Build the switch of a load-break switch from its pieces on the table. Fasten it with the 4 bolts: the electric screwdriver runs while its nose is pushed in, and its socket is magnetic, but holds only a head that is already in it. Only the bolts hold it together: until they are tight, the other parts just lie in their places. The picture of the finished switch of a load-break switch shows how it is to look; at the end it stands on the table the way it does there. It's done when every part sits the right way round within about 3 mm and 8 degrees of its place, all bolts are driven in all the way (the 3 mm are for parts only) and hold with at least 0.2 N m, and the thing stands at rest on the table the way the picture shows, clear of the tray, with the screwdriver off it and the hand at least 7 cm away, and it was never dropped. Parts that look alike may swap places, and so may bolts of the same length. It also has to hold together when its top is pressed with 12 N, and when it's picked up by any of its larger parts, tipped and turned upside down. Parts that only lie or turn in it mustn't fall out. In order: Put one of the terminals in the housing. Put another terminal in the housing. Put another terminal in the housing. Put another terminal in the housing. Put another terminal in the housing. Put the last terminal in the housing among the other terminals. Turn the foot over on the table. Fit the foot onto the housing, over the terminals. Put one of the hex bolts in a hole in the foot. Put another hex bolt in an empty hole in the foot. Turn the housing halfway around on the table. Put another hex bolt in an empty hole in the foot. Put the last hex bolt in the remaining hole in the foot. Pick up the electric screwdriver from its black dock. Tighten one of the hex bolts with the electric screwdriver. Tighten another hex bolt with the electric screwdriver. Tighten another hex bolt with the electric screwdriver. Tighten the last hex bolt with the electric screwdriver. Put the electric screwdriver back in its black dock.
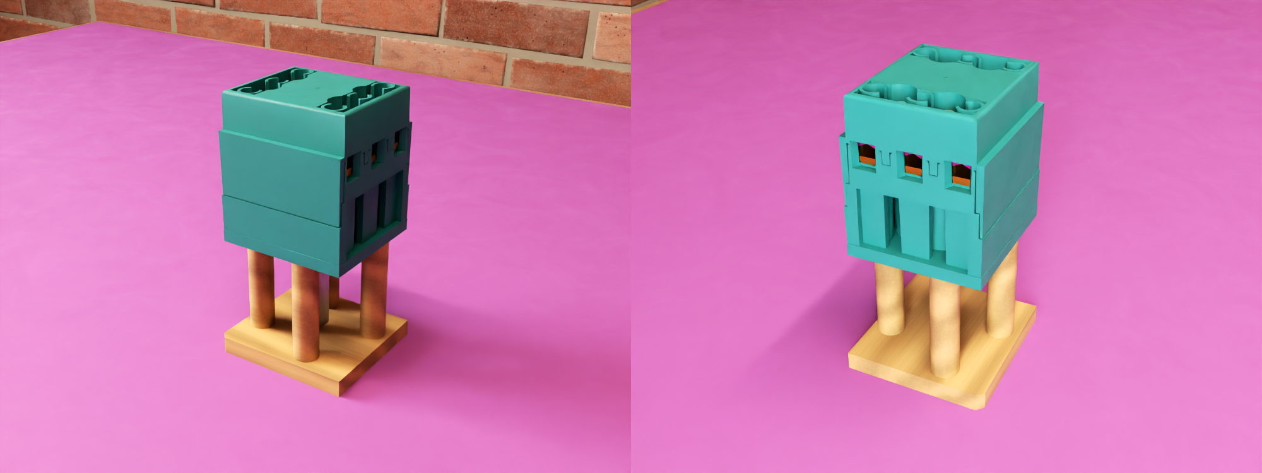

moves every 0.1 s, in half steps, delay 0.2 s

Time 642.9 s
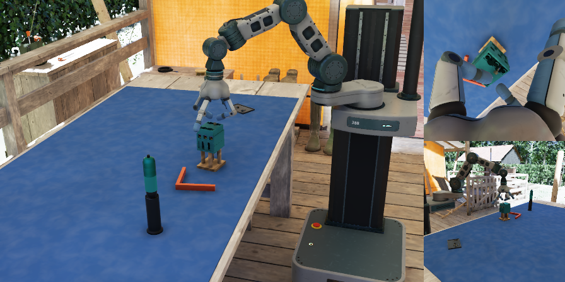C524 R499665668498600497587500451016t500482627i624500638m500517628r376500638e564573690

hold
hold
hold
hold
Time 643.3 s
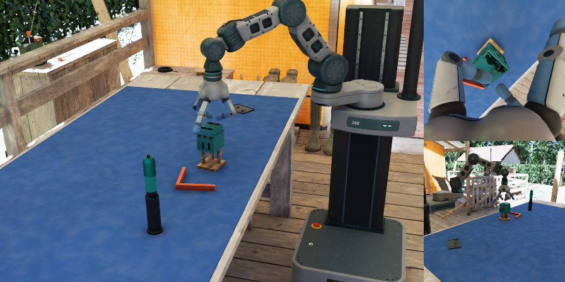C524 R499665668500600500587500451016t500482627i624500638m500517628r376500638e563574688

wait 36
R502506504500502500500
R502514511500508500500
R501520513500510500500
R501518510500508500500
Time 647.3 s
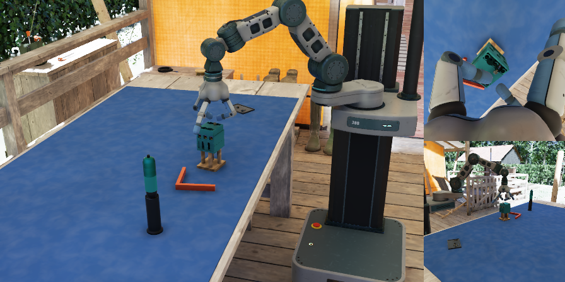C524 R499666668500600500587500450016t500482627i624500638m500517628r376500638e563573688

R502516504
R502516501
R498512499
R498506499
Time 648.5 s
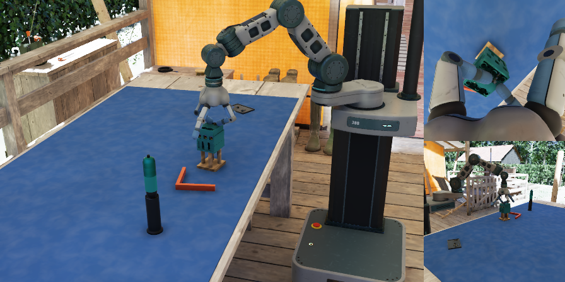C524 R499671670500600500584500446016t500482627i624500638m500517628r376500638e561574688

R500502500
hold
R500502500
R500504500
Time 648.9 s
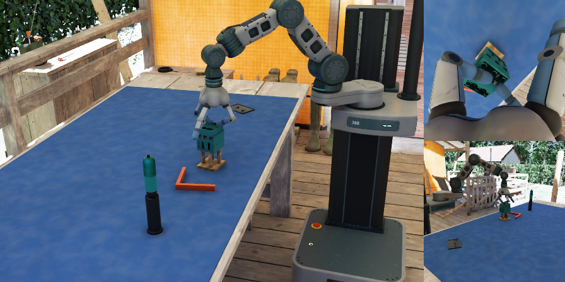C524 R499671670500600500584500446016t500482627i624500638m500517628r376500638e561575688

hold
R500500500
Rt500500501
hold
Rm500501501
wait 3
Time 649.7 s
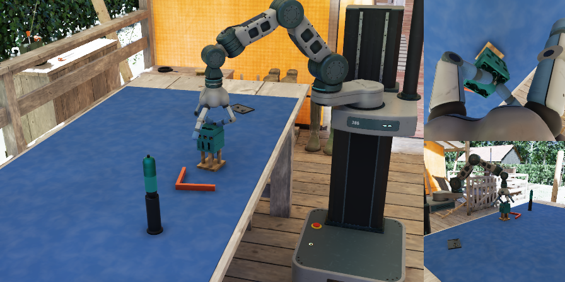C524 R499671670500600500584500446015t500483627i624500638m500517627r376500638e561575688

R500498500
R500496500
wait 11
Rt500505500m500495500
R500498500
R500496500t500505500m500495500
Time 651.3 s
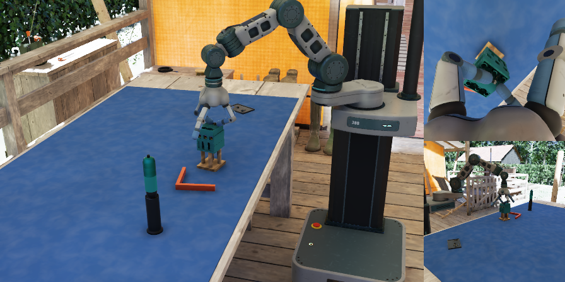C524 R499671670500600500584500446016t500483628i624500638m500518628r376500638e561575688

Rt500505500m500495500
Rt500505500m500495500
Rt500505500m500495500
Rt500501498m500498497r501500501
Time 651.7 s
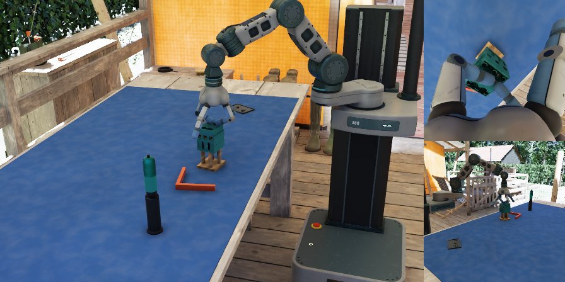C524 R499670670500600500584500446004t500489628i624500638m500512628r376500638e561575689

Rt500502496i497500503m500496495r503500503
Ri493500506r506500505
Ri493500506r507500506
Rt500502498i493500506r507500505
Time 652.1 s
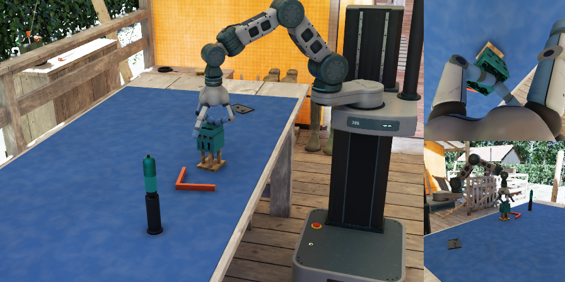C524 R499670670500600500584500446003t500490628i624500639m500512628r377500639e561574689

Ri493500505r507500505
Ri493500505r507500505
Rr507500504
Ri494500504r506500504
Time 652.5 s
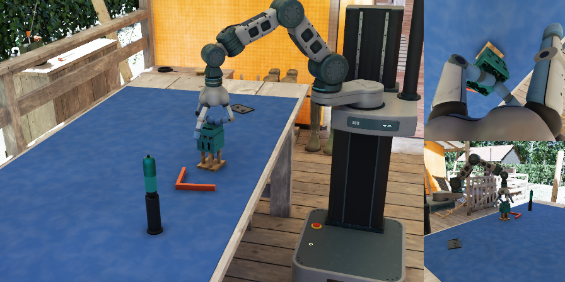C524 R499670670500600500584500446003t500489628i615500646m500512628r385500645e561575689

Ri495500503r506500504
hold
R500498500i497500502r505500503
Ri497500502
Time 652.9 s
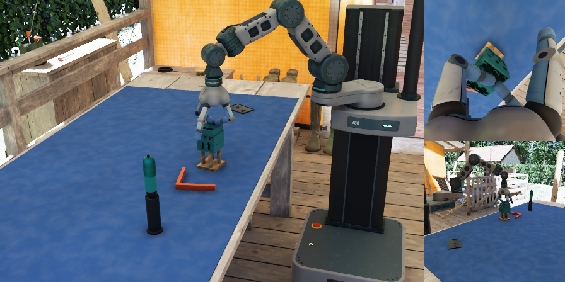C524 R499670670500600500584500446003t500489628i608500650m500512628r392500650e561575689

R498496499497500501500
R498496499496500502500i499500500
R500498500r501500501
hold
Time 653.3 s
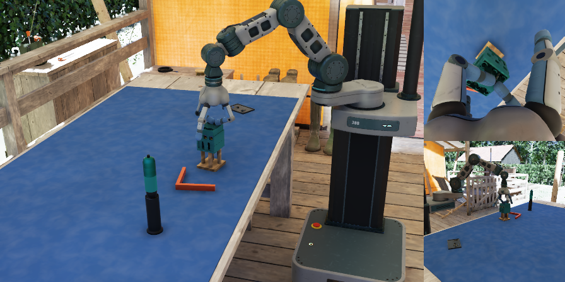C524 R499670670500600500584500446003t500489628i605500653m500512628r397500653e561574689

Ri498500501
hold
hold
R500498500499500502500t500503497i498500501m500495495r502500501
R498498499495500504500i497500502
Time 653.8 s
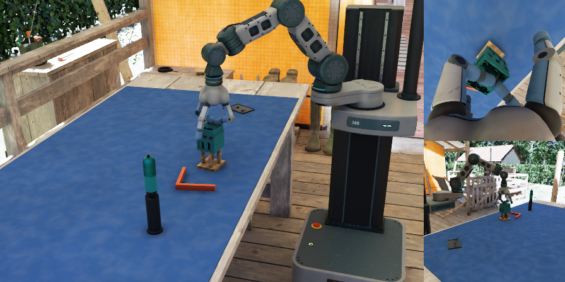C524 R499670670499600499584500446003t500489628i603500653m500512628r398500654e562574689

R497496501490500508500i496500502r503500501
R500494500483500510500r503500501
R502492501477500513500r503500501
R503492502472500517500i498500501
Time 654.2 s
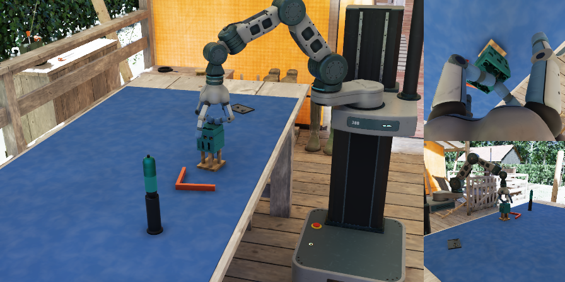C524 R498669670495600494584501446003t500489627i600500655m500512628r400500655e563573691

R502494504471502519500
R502494504471500519500
R502494504472500517500
R502494504476500515500t500503498
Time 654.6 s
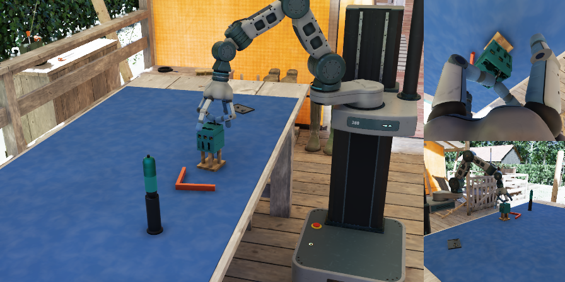C524 R498668669483595475584501445003t500489627i598500656m500511628r402500655e568569698

R502498504481500511500
R502500504488500507500
R501502506495500504500
R501502506
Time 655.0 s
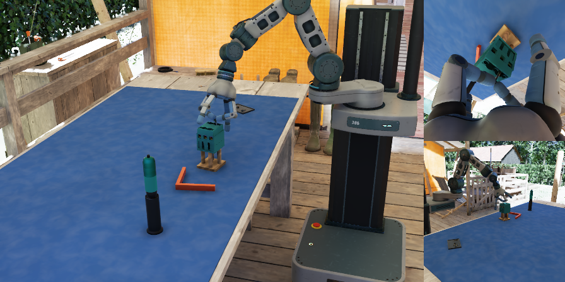C524 R498667670474588461584500446003t500489628i597500656m500511627r402500655e570567705

R502502504
R504502505
R504502505
Rt500503497
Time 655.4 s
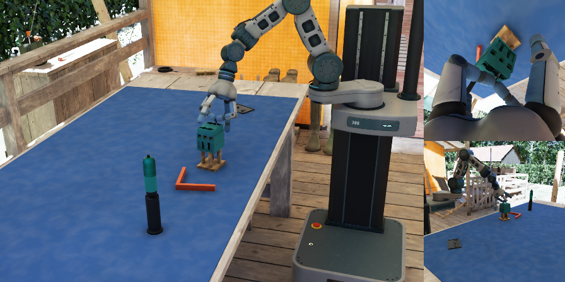C524 R499667671473588460584501446003t500489628i597500656m500511627r402500655e571566706

R501500503
Rm500495496
hold
hold
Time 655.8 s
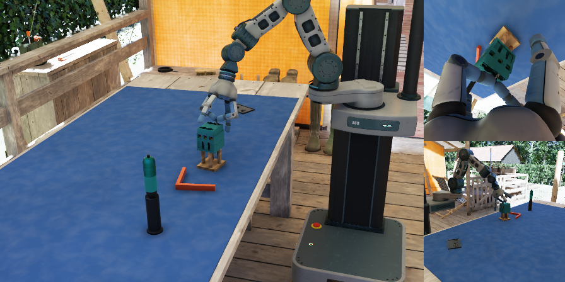C524 R499668671474588460584501446003t500489628i597500656m500511627r402500655e571566706

hold
hold
hold
hold
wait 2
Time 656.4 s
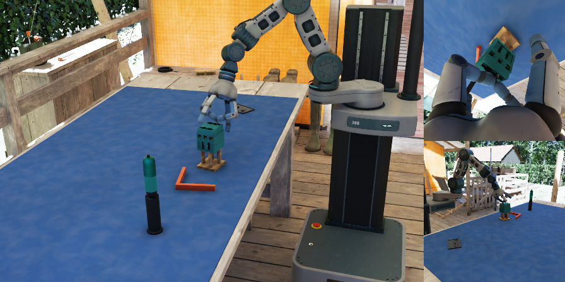C524 R499668671474588460584501446003t500489628i597500656m500511628r402500655e571566706

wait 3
R501498496497500501500
R498496492
R497496493496500502500
R494496494
R495500497
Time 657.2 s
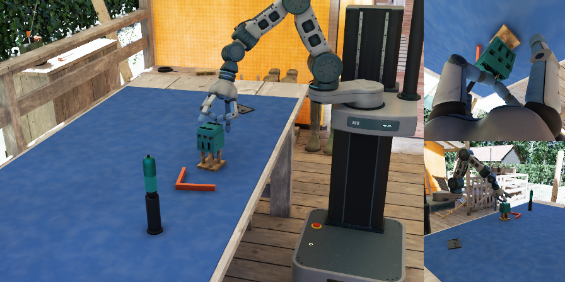C524 R499667671473587459584500446003t500489628i597500656m500511628r402500655e571566706

hold
R499504497
R501504498
R501504498
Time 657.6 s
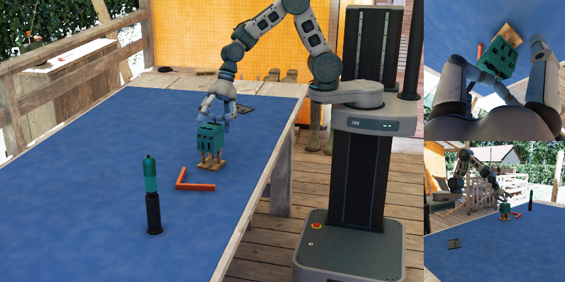C524 R498667670473587458584500446003t500489628i597500656m500511628r402500655e570567706

hold
R500502500
hold
R502502501499500502500
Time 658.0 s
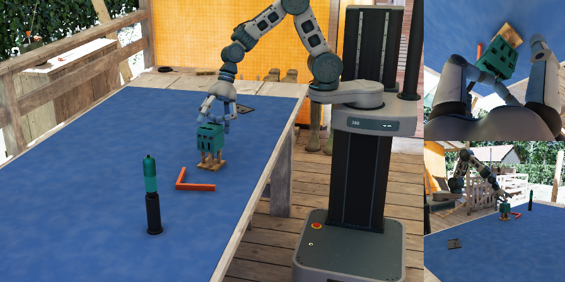C524 R498668669473587458584500446003t500489628i597500656m500511628r402500655e570567706

R502502501496500502500
R499502502495500504500
R499500502495500504500
R501500498496500502500
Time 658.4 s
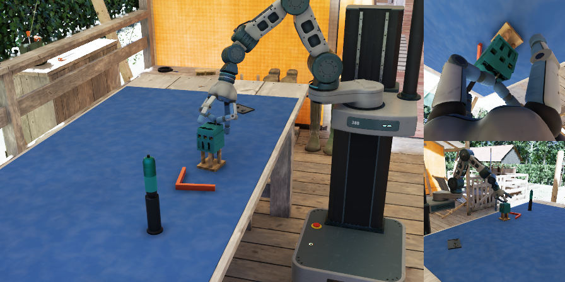C524 R498668669472586457584500446003t500489628i597500656m500511628r402500655e570567706

R504498498496500502500
R500500500495500504500
R499500502492500504500
R502500501493500503500
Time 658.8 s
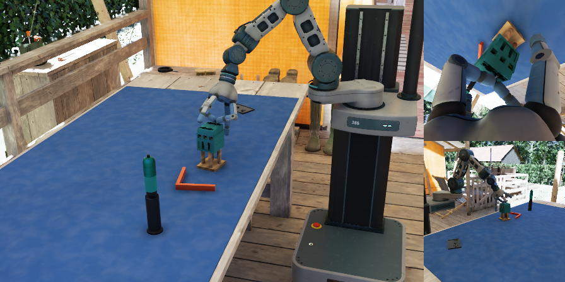C524 R498668669470584454584500446003t500490627i597500656m500511628r402500655e570567707

R503500499493500503500
R500500500494500506500
R499502502494500506500
R499502502495500504500
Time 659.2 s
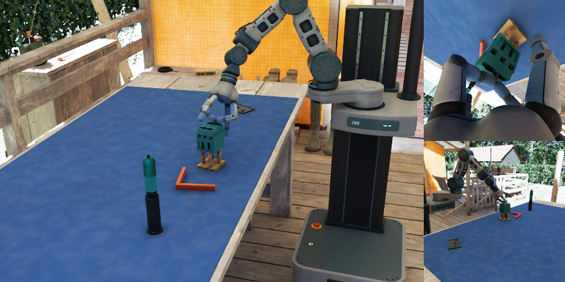C524 R498668669468581451584500446003t500490627i597500656m500511628r402500655e569567709

R502502501493500503500
R502502501493500503500
R501502503
R501502503496500502500
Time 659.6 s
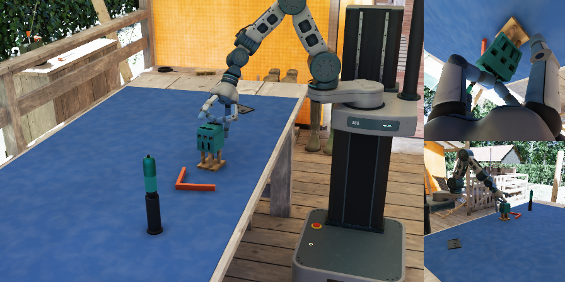C524 R498668669466578447584500446003t500490627i597500656m500511628r402500655e568567711

hold
R499504502
hold
hold
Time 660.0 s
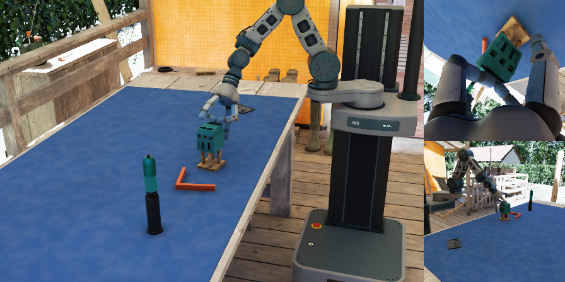C524 R498669670465576445584500446003t500490627i597500656m500511628r402500655e567568712

hold
hold
hold
hold
